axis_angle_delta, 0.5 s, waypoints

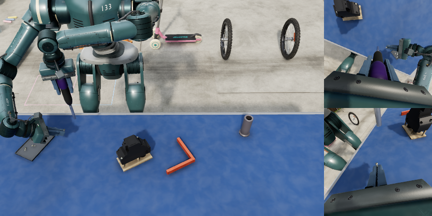R 450 -145 81, -38 70 -61, 87 49 3, 2. L 438 -75 311, 1 1 -100, 22 -98 -1, 35. Base. Camera 1233 290 1035, -69 -1 -72, 0 100 -1

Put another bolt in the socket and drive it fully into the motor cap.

right position: -0.7 4.1 1.5; rotation: 0.85 0.52 -0.08 20.2; gripper: 0.1
left position: -0.2 -0.5 0.2; rotation: -0.31 -0.03 0.95 1.4; gripper: 0.0
